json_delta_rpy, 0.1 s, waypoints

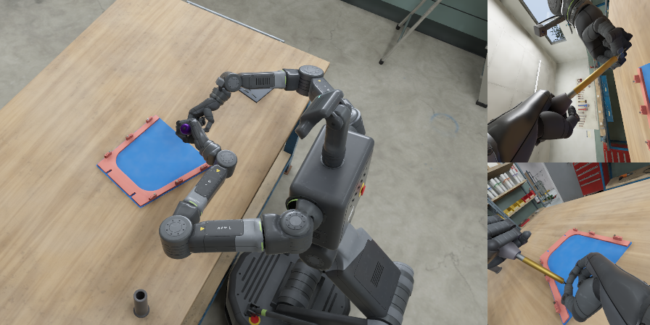R 517 -78 104, -42 76 -49, 91 36 -22, 0, tips 19 40 105, 19 53 107, 7 45 62, -10 43 56, -22 42 51. L 567 32 214, 93 27 -26, -36 81 -46, 0, tips 36 -63 103, 20 -36 71, 5 -35 71, -9 -30 66, -21 -29 65. Base. Camera 1 1030 1631, 17 -57 -80, -89 -44 12

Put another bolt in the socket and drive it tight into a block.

{"right": {"position": {"x": 0.0, "y": 0.5, "z": 0.1}, "rotation": {"roll": -0.1, "pitch": -0.2, "yaw": 0.0}, "thumb": {"thumb_x": 1.6, "thumb_y": 15.4, "thumb_z": -10.7}, "index": {"index_x": 2.9, "index_y": -13.5, "index_z": -10.0}, "middle": {"middle_x": 0.0, "middle_y": -0.7, "middle_z": 0.7}, "ring": {"ring_x": -0.1, "ring_y": 0.2, "ring_z": -0.3}, "little": {"little_x": 0.6, "little_y": -0.9, "little_z": 0.6}}, "left": {"position": {"x": -1.2, "y": -1.4, "z": -0.2}, "rotation": {"roll": 0.0, "pitch": 0.2, "yaw": 0.1}, "thumb": {"thumb_x": -1.4, "thumb_y": -1.8, "thumb_z": -1.5}, "index": {"index_x": 0.9, "index_y": -8.8, "index_z": -13.2}, "middle": {"middle_x": 0.2, "middle_y": -9.1, "middle_z": -17.9}, "ring": {"ring_x": -1.6, "ring_y": -12.8, "ring_z": -13.8}, "little": {"little_x": -0.3, "little_y": -10.4, "little_z": -16.6}}, "base": {"forward": 0.1, "left": 0.0, "turn_left": 0.0}}
